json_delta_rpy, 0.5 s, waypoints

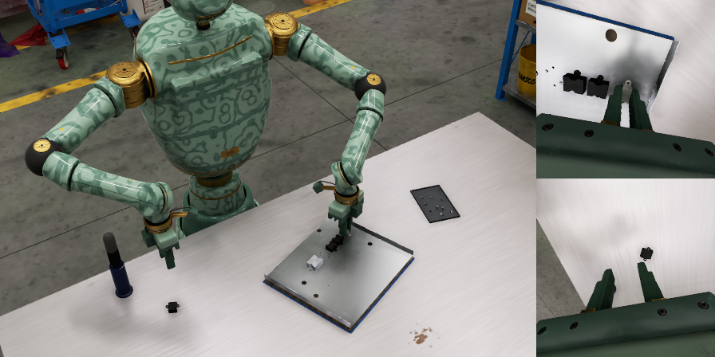R 425 -333 138, -1 1 -100, 100 -1 -1, 36. L 505 173 31, 1 -1 -100, -35 94 -1, 12. Base. Camera 1608 -652 1380, -68 36 -64, 51 86 -5

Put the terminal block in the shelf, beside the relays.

{"right": {"position": {"x": 0.0, "y": 0.0, "z": -0.3}}, "left": {"position": {"x": 0.6, "y": 1.0, "z": -6.7}, "rotation": {"roll": 0.0, "pitch": 0.3, "yaw": 0.0}, "grip": 0.08}, "base": {"forward": 0.0, "left": -0.3, "turn_left": 0.0}}
